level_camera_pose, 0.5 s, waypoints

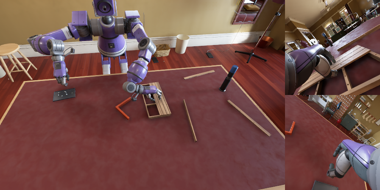R -455 615 670, -1 100 1, 17 1 -99, 16, tips 17 25 106, 17 68 108, 7 43 74, -10 40 66. L 108 752 672, 45 89 7, -87 46 -18, 26, tips 15 -26 125, 24 -67 126, 6 -67 125, -10 -40 66. Base. Camera 789, 1 73 68, 100 -2 0
R386654418499600501517501401016t500500500i500500500m500500500r500500500 L527688418545589507413546482026t500500500i500500500m500500500r500500500 B500500500

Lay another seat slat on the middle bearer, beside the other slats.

L527673418545589508413546482026
